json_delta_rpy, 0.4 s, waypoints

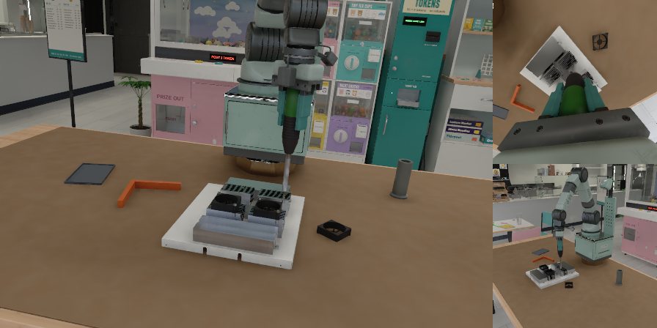R 377 95 240, 0 0 -100, 54 84 0, 37. Camera 1210 152 428, -93 -17 -33, -20 98 7

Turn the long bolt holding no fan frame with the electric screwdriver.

{"arm": {"position": {"x": 0.2, "y": 0.4, "z": 0.9}, "rotation": {"roll": 0.0, "pitch": 0.1, "yaw": -53.8}, "grip": 0.00}}
